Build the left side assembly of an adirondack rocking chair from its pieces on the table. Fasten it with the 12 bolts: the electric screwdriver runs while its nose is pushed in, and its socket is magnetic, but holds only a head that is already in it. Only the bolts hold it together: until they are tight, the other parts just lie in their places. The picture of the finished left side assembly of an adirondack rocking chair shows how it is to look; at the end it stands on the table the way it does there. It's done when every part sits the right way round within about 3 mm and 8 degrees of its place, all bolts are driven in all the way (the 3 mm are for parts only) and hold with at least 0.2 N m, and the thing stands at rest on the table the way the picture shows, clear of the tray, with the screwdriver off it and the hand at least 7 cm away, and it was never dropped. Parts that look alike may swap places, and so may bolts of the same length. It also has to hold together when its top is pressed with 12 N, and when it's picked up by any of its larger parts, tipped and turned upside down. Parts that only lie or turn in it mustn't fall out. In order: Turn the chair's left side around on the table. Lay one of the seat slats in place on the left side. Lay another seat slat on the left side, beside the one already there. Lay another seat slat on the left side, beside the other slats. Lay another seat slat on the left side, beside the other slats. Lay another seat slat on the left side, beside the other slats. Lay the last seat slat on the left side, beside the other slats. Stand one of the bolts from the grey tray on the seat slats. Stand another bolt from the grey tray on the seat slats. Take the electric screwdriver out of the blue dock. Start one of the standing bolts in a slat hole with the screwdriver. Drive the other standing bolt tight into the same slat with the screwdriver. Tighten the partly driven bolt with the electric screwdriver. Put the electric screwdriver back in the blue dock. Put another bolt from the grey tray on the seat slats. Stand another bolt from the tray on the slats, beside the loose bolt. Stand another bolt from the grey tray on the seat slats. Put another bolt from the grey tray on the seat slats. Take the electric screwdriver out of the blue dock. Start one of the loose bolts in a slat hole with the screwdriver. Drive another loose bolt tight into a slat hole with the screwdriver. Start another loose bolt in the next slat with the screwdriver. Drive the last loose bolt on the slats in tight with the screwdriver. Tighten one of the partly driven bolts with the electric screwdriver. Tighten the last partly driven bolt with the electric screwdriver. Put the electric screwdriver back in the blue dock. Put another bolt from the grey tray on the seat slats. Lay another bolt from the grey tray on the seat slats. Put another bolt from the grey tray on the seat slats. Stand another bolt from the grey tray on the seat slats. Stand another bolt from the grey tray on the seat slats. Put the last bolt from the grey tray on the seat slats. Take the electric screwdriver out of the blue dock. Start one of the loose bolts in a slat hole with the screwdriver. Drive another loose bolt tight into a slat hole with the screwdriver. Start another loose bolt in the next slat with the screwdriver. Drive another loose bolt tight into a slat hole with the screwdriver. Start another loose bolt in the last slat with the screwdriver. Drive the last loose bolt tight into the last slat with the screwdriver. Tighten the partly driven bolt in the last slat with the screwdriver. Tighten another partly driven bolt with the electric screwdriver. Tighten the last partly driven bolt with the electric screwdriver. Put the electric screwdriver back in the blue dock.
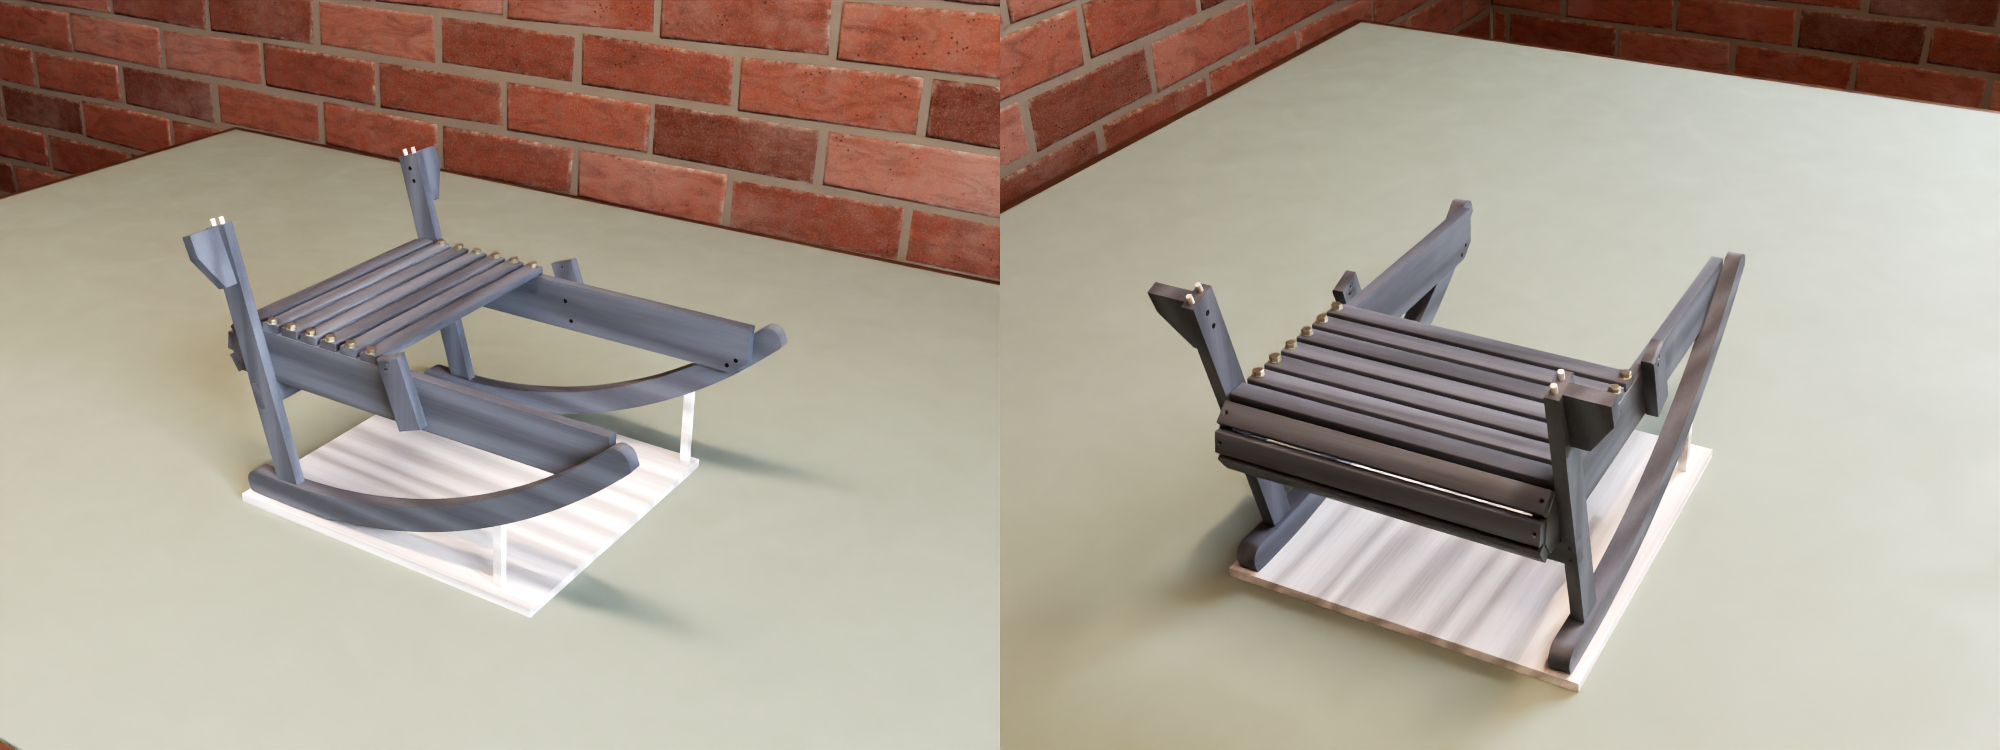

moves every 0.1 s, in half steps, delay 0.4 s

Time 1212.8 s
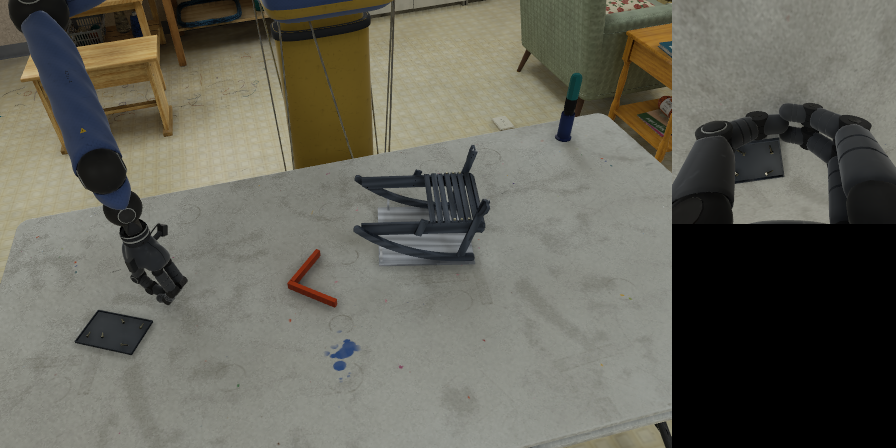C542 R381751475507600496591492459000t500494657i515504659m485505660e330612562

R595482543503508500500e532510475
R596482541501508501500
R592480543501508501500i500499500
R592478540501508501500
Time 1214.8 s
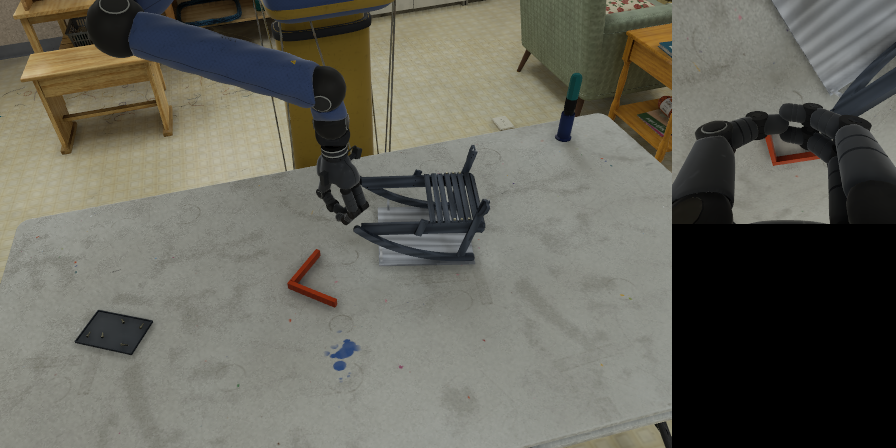C542 R489731518503600499573497432000t500494657i515504659m485506660e384610530

R596478544501508501500e597486490
R597480540501508501500e607468491
R596484541501508501500e602478497
R595482543500508500500
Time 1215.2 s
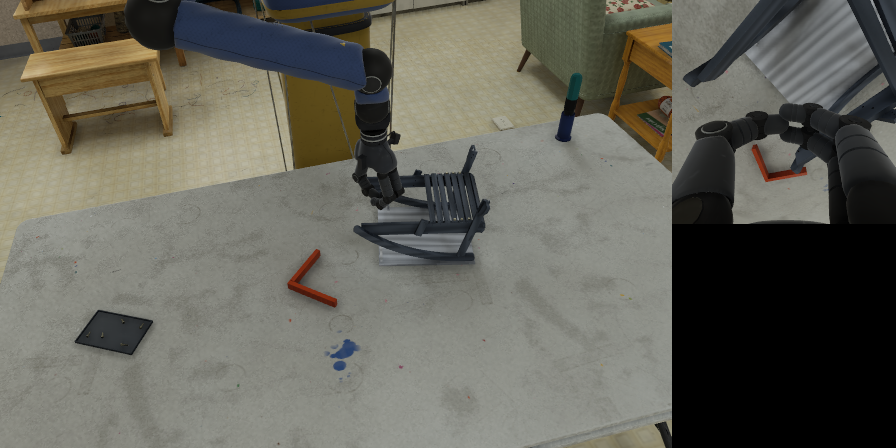C542 R510727527501600500569499428000t500494657i515504659m485506660e406605524

R589482543500508500500
R586478540500508500500e584502510
R575482535501508501500e578490511
R564484528500506500500e574466509
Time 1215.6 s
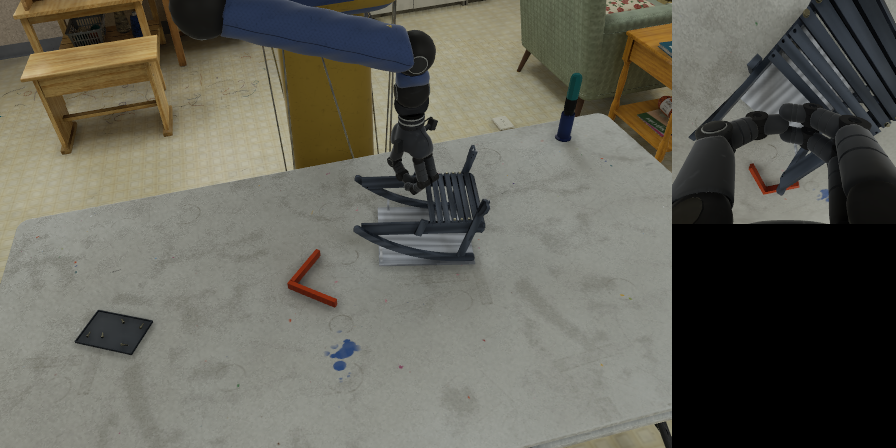C542 R532723535501600501564500423000t500494657i515504659m485506660e429600522

R546488519500504500500e555466508
R527490512
R513496507
hold
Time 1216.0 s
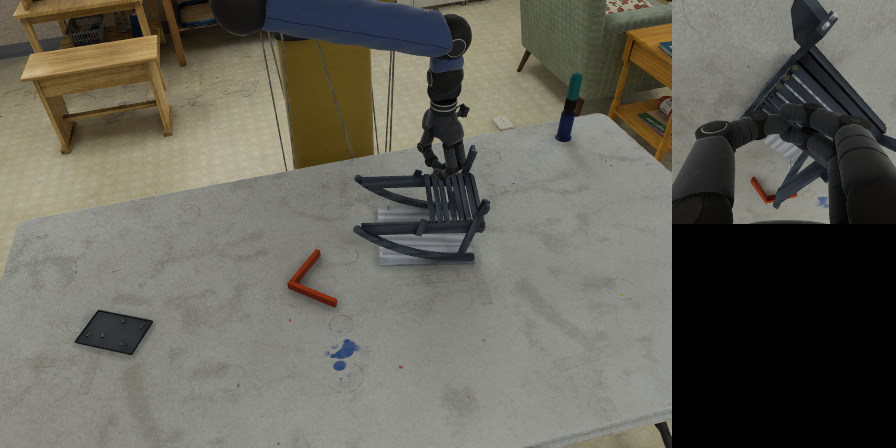C542 R549720543500600502559501420000t500494657i515504659m485506660e448599524

hold
hold
hold
hold
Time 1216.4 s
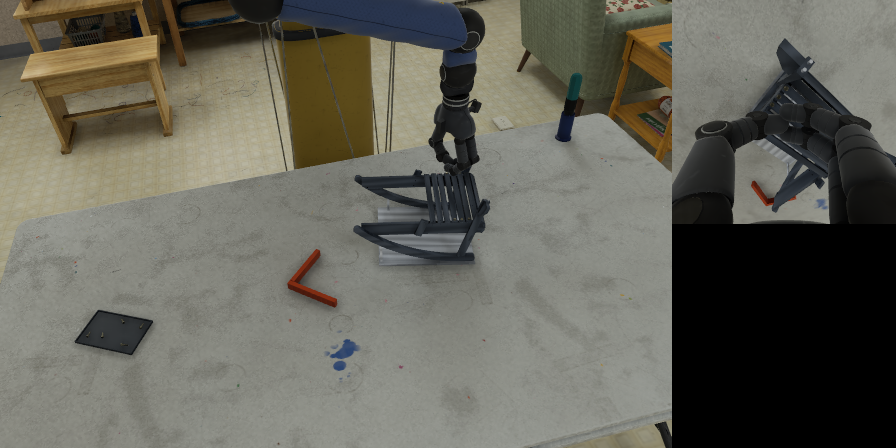C542 R554719545500600502558501419000t500494657i515504659m485506660e456595525

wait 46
R501502501
R501506501
R499514501
R499518501
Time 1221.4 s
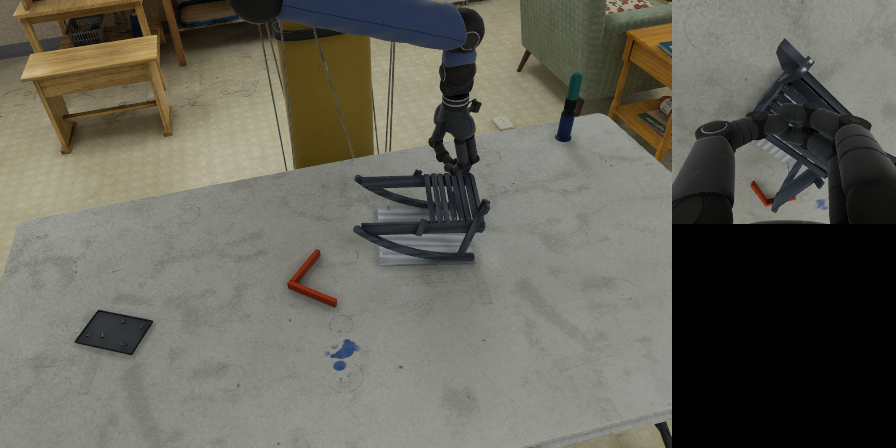C542 R554719545500600502559501419000t500494657i515504659m485506660e456595525

R497520500
R499518499
R500514500
R501510501
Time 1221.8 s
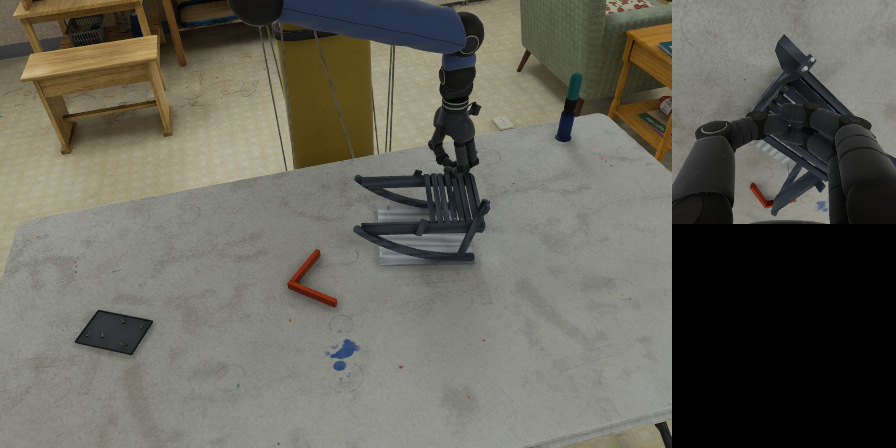C542 R554721544500600502559501419000t500494657i515504659m485506660e456596525

R501506501
hold
hold
hold
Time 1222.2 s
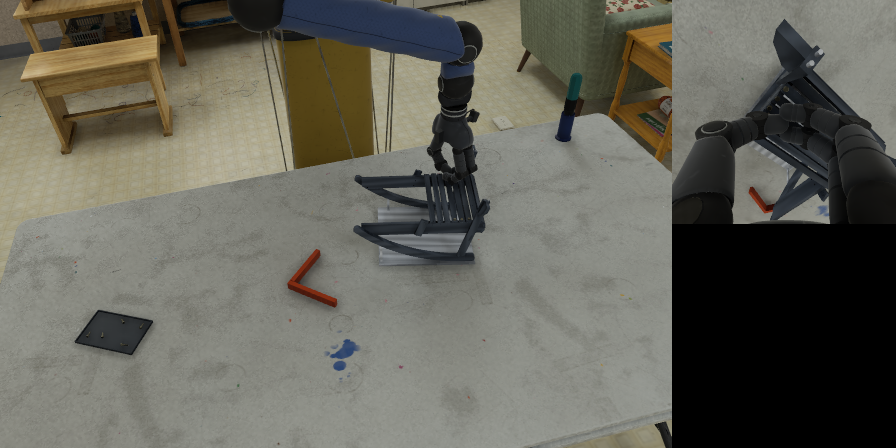C542 R554725544500600502559501419000t500494657i515504659m485506660e456599525

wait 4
R502500504
hold
R501500501499500499500
R501500501
hold
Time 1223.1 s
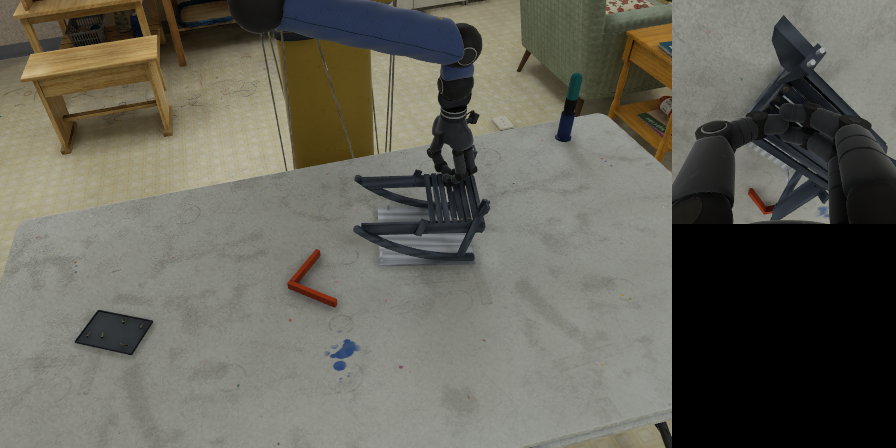C542 R554726544500600502559501419000t500494657i515504659m485506660e456600526

hold
hold
hold
Rt500501500
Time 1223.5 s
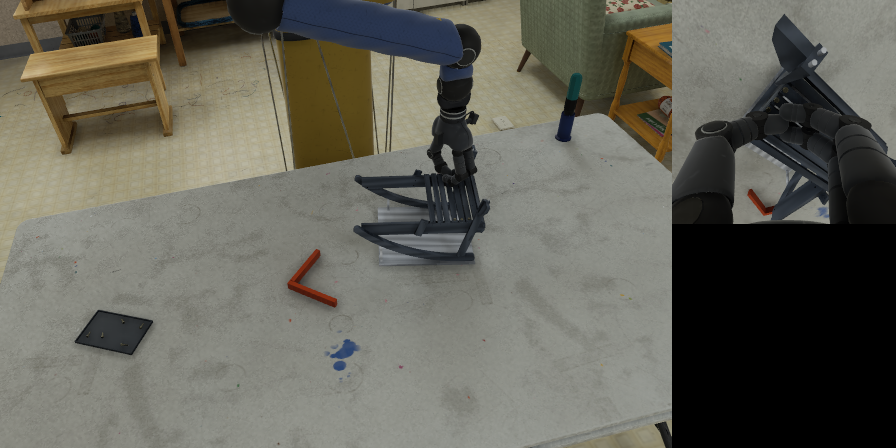C542 R554727544501600501559500419000t500494657i515504659m485506660e455600526

Ri500501500m500499499
Rt500500501
Ri500501501
Rt500499500i500501501m500499500
Rt500498500i500503501m500501500
Rt500494500i500506500m500505500
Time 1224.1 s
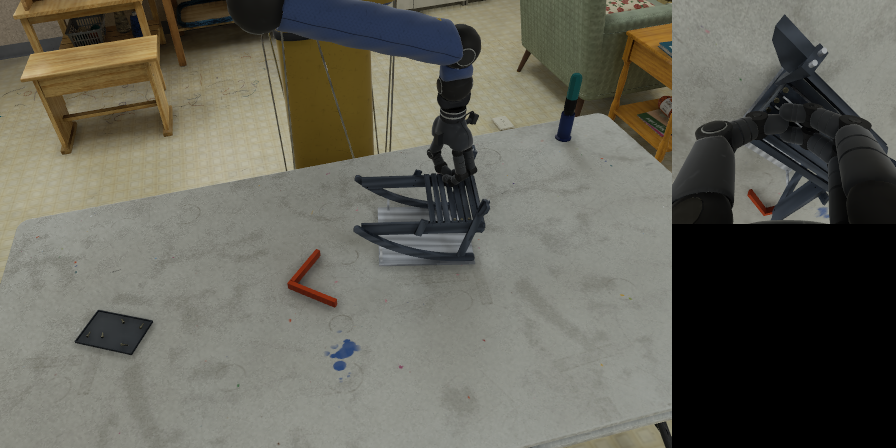C542 R554727544501600501559500419000t500494658i515504659m485506660e455600526

Rt500493500i500508500m500507500
hold
hold
hold
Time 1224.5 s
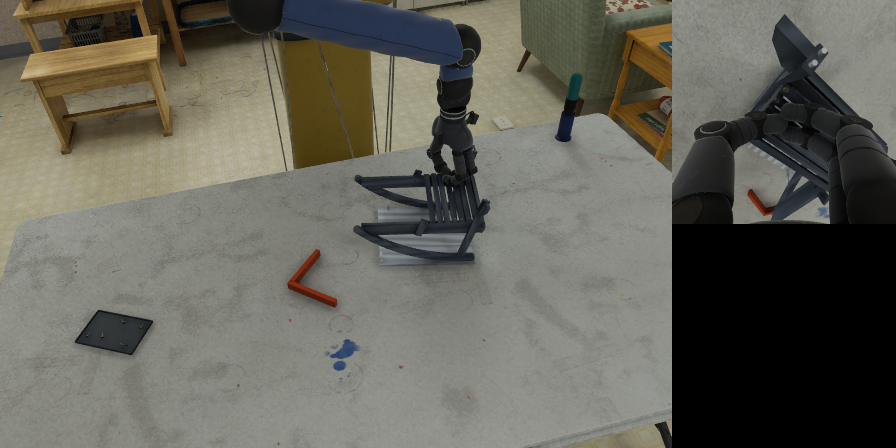C542 R554727544501600501559500419000t500493658i515506660m485506660e455600526

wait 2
R500496503
R501492501t500496500i500504500m500504500
R501486501t500491500i500508500m500508500e504488498
R502482504m500508500
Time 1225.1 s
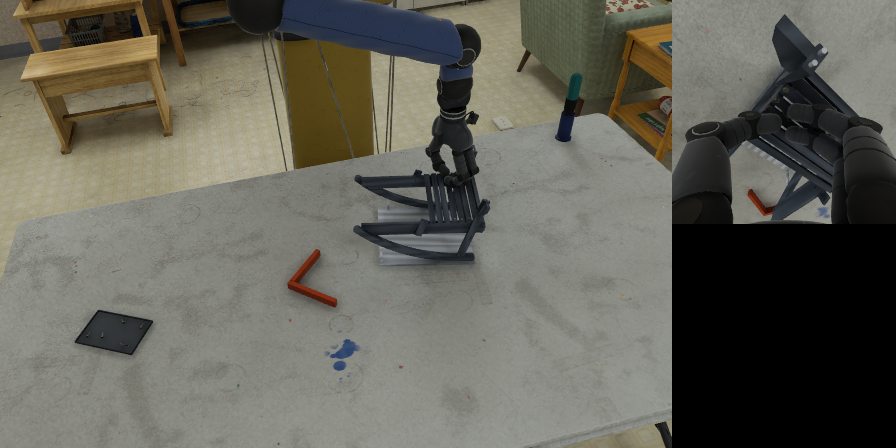C542 R554727544501600501559500419005t500486658i515513660m485513660e455600526

R502476504
R502474504
R502480504
R503486503
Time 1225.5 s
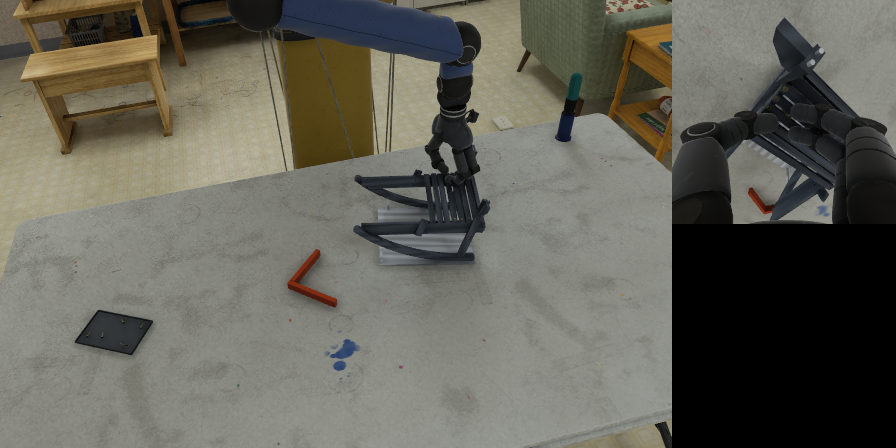C542 R554725544501600501559500419012t500482658i515517660m485516660e455599525

R501492501
hold
hold
hold
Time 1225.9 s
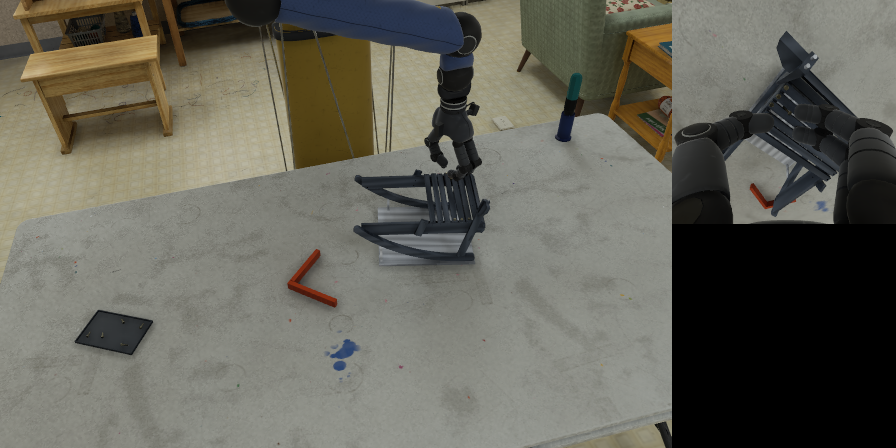C542 R554721544501600501559500419022t500477658i515521660m485522660e455596525

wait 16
R497498500
R487498496
R471498489
R456498483
R441498478e445492489
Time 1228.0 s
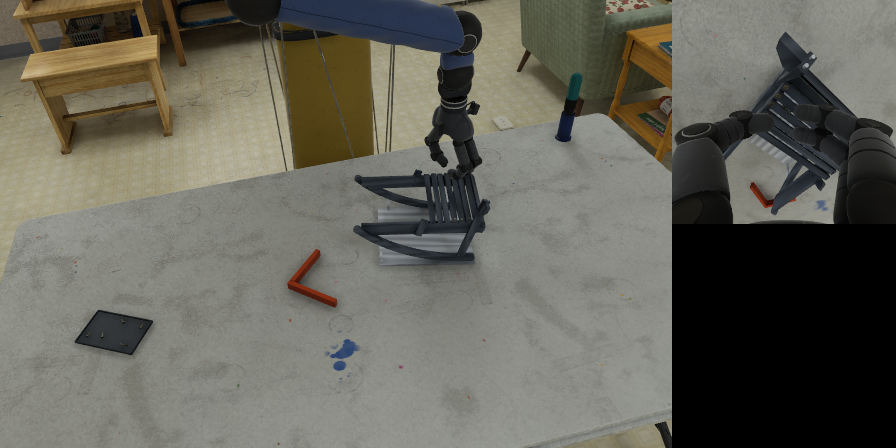C542 R554720544501600501559500419022t500477658i515521660m485522660e455596525

R427500469
R418498464500502500500
R410498461e412490491
R407496462
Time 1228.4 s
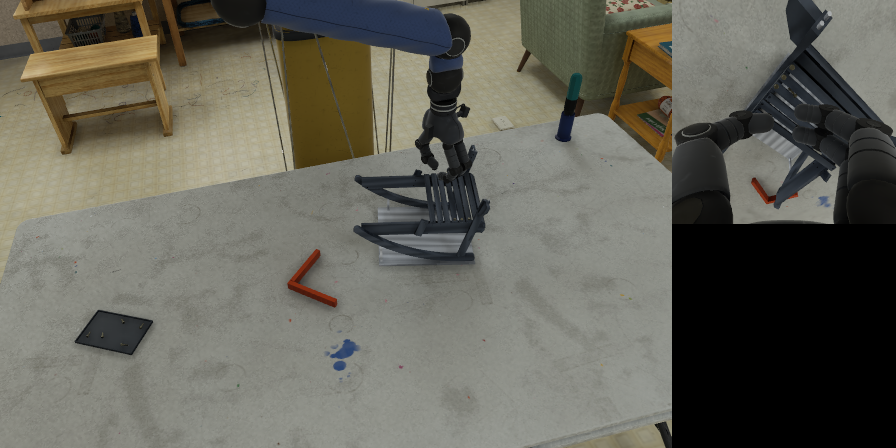C542 R548720542501600501559500419022t500477658i515521660m485522660e448595524

R406496460
R406498463500502503500e411492501
R406498463
R407496462e410488508
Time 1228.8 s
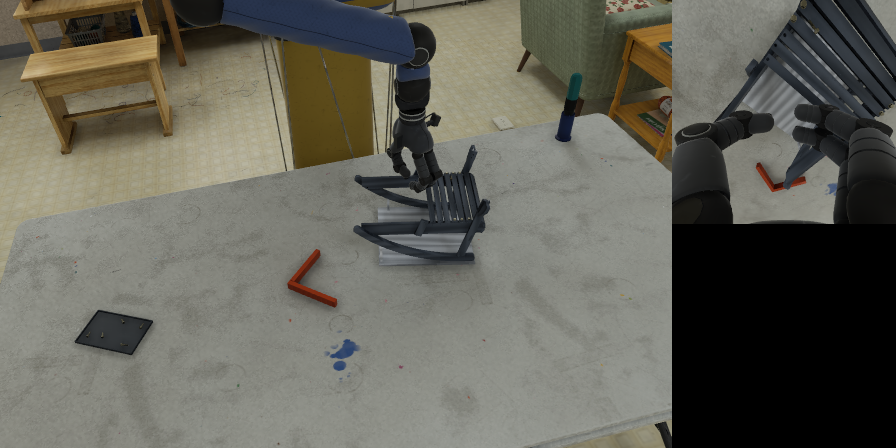C542 R527720533501600501558500418022t500477658i515521660m485522660e431593521

R404496459
R406496460t500496500i500504500m500504500e411486512
R404498462
R406494460
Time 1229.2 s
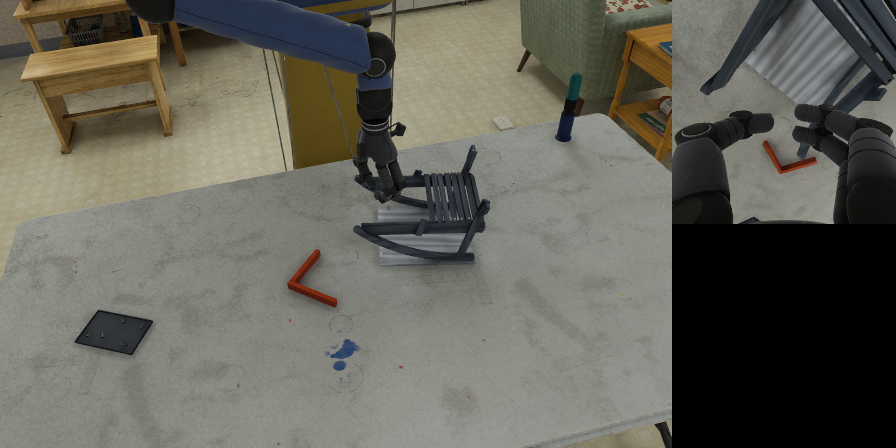C542 R506720524500600501557500418022t500477658i515521660m485522660e410591522

R407496459499502501500e419488522
R407500462i500501500
R407498459e426490526
R404498459500502500500
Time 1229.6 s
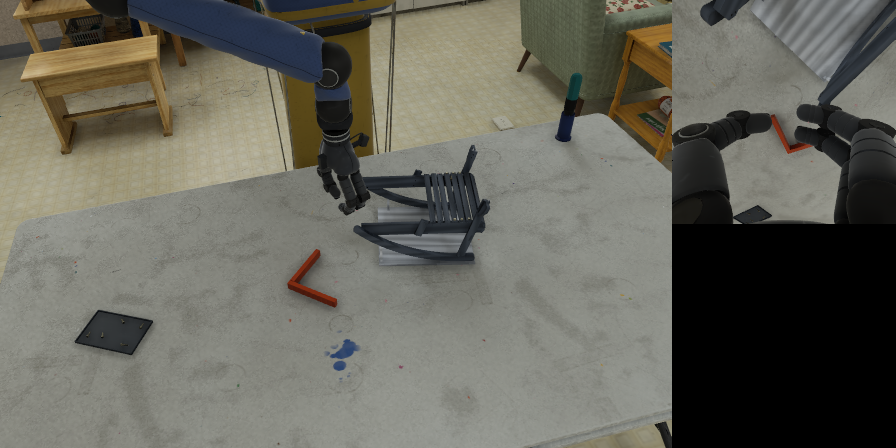C542 R484720516500600501557500418029t500473658i515524660m485525660e390588525

R403498457
R403502460e434494529
R407496462
R408496463
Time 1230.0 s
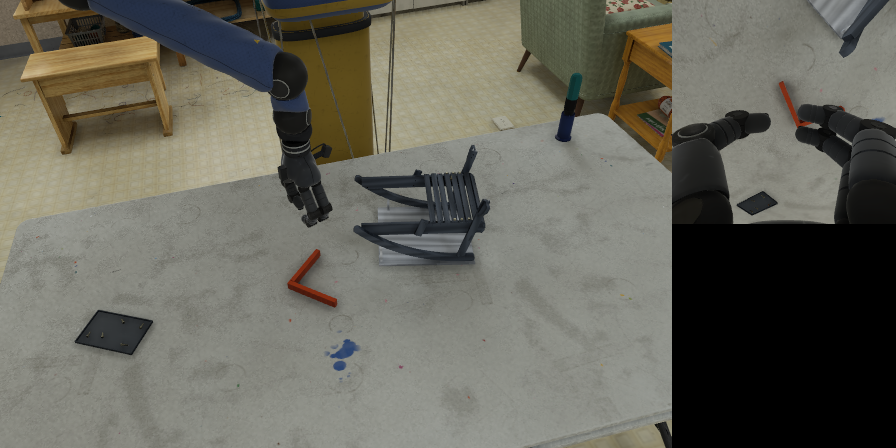C542 R463720506500600500557500418031t500472658i515525660m485526660e373585531

R404494462499502501500e447494530
R403504463
R406512463
R410524467e465510522
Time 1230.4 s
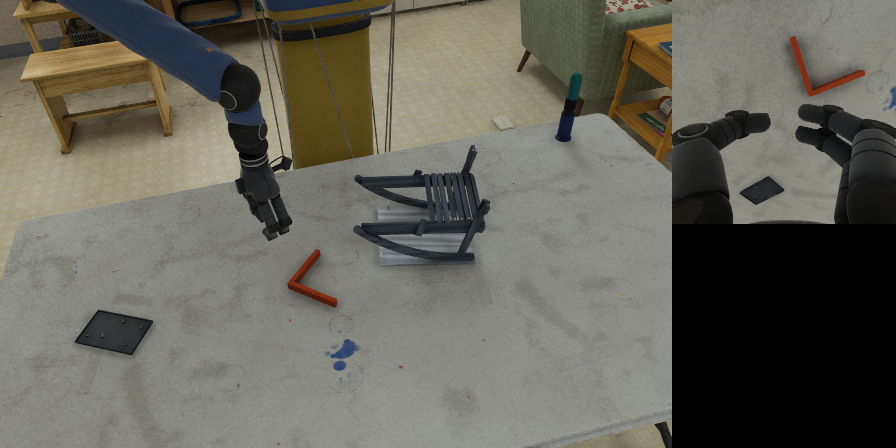C542 R441720498500600500556500417031t500472658i515526660m485526660e358583538

R414524466499502501500
R414528466
R414532466
R413536467e486518512
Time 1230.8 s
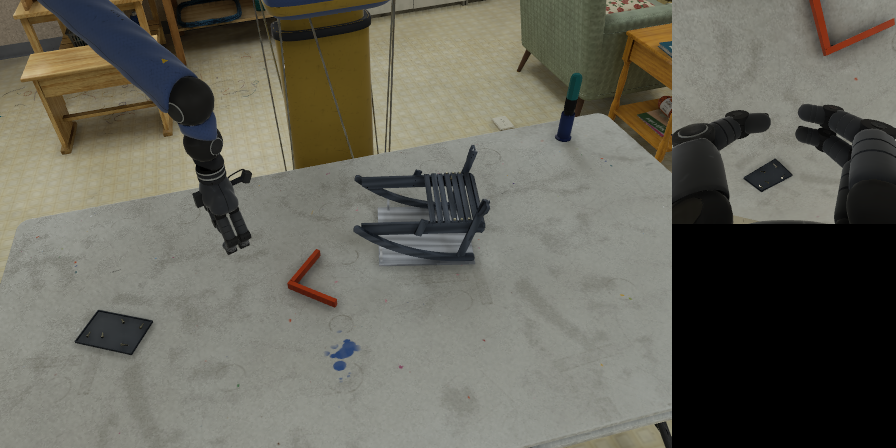C542 R422722490500600501556501417031t500472658i515526660m485526660e346583545

R411536466
R414536463
R417538463499502501500e499524501
R418534461
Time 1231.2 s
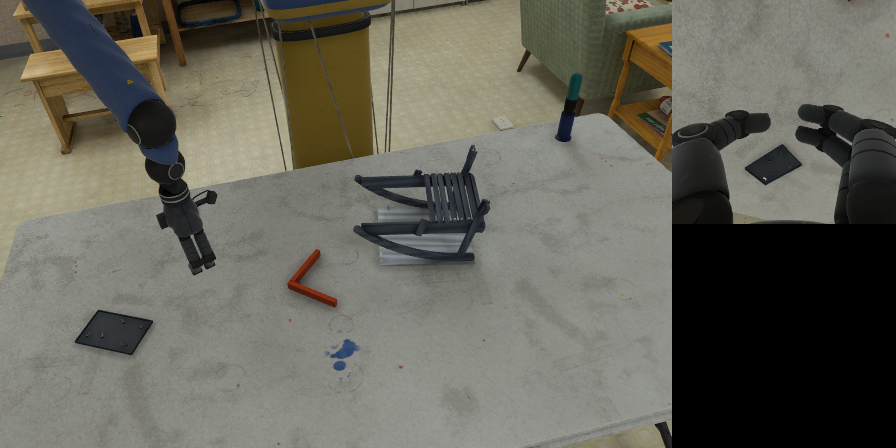C542 R400730482499600501555501416031t500472658i515526660m485526660e340586549

R417536463
R417534466e510526495
R417536468496502502500
R426530468
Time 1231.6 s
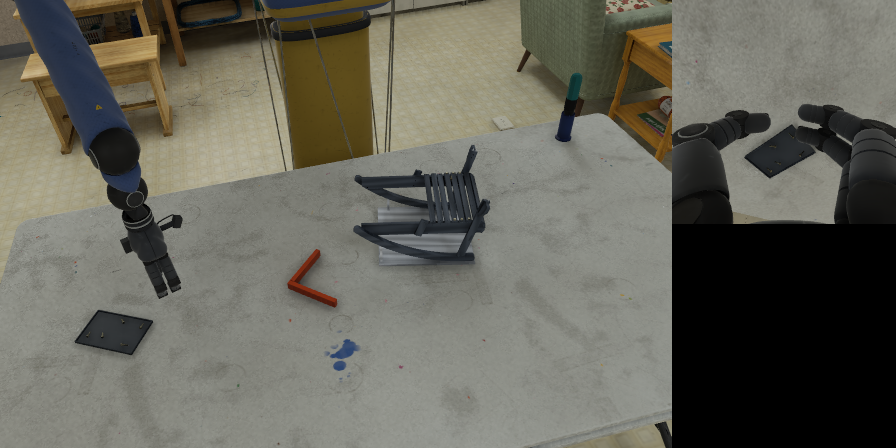C542 R383738475499600501554501416031t500472658i515526660m485526660e338589551

R437526473e525530488
R454520481
R470512488
R486508498
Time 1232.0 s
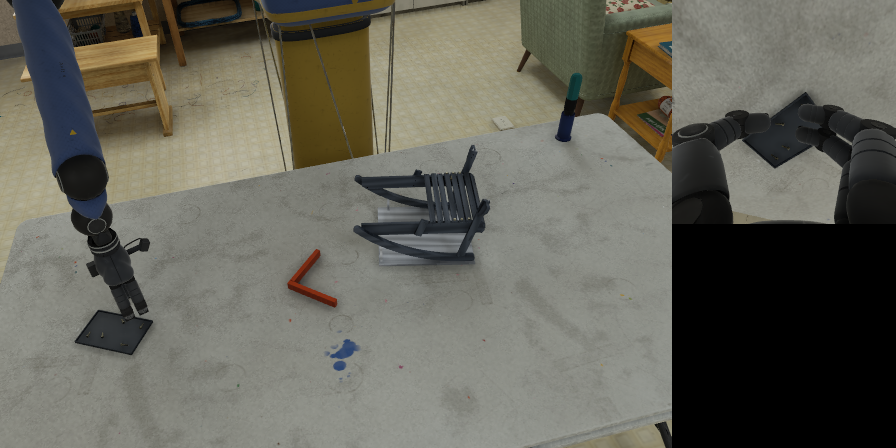C542 R362747466499600500554501416031t500472658i515526660m485526660e339594551

hold
R500496503
hold
hold
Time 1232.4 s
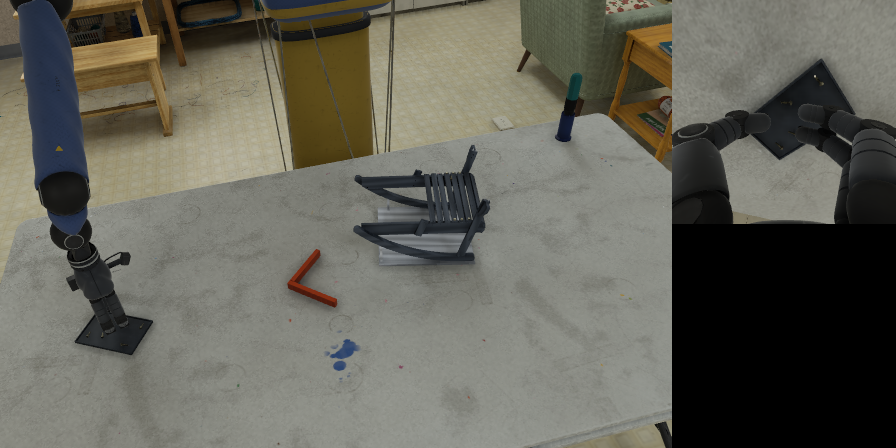C542 R353752462499600500554501416031t500473658i515526660m485526660e342598549

hold
hold
hold
hold
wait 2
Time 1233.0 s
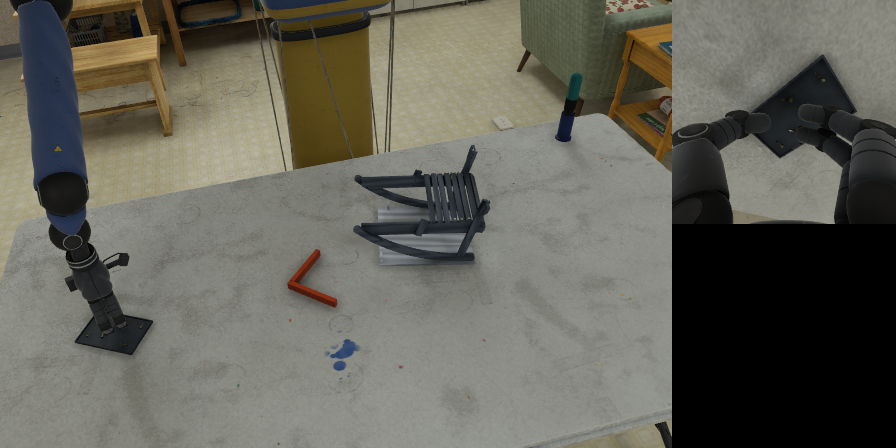C542 R352752461499600499553500416031t500473658i515526660m485526660e342599549

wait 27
R503496503500498500500t500508501i500492500m500492500
R503496503500496500500t500512501i500488500m500488500
R504498504500492500500t500511500i500489500m500489500
R506500505500484500500t500500499i500500499m500499499e510520495
R507500504500478500500t500501498i500499498m500498498
R506502503500474500500t500504497i500497498m500497498
R507502501500470500500
